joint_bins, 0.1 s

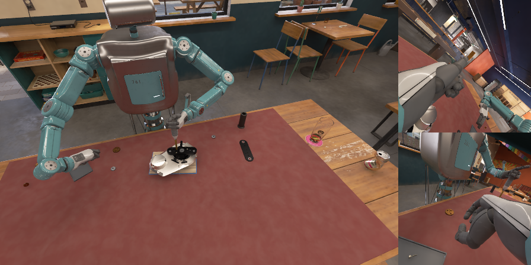R joints 60 37 -54 44 102 -114 -98, 410 -327 92, -46 4 -89, -32 93 21, 6, tips 18 32 106, 18 63 108, 7 43 74. L joints 38 51 -62 116 48 7 93, 438 34 267, -9 -99 5, -100 8 -2, 0, tips 65 -95 79, 22 -36 70, 5 -34 67. Torso joints 313. Base. Camera 1103 17 850, -67 21 -71, 29 96 1

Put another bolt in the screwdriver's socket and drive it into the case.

132 136 111 136 132 132 115 17 128 128 128 128 128 128 128 128 128 128 128 128 128 128 128 128 0 128 128 128 128 128 128 128 128 128 128 128 128 128
